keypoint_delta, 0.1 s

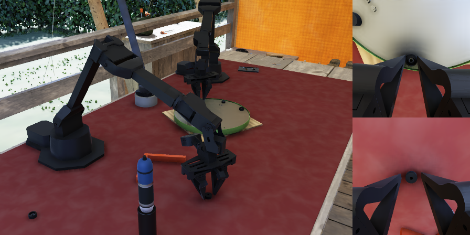R 88 573 737, 0 100 0, -86 0 -52, 35. L 108 546 1346, 0 100 0, -90 0 -44, 20. Camera 589, 0 43 90, 100 0 0

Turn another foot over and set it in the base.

R500502500496499498503499503 L500500500504500502496500498
